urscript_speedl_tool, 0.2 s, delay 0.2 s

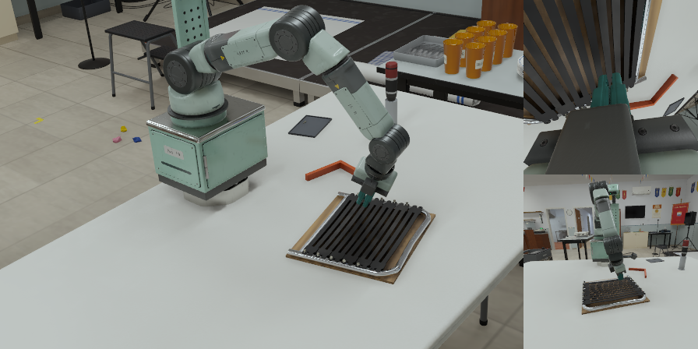R 186 936 1571, -21 89 41, -86 -37 35, 6. Camera 1006, -4 47 88, 100 8 0

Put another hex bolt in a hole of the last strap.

speedl(in_tool([0.185, -0.076, -0.093, 0.36, -0.30, 0.00]), a=5)
rq_move(245)
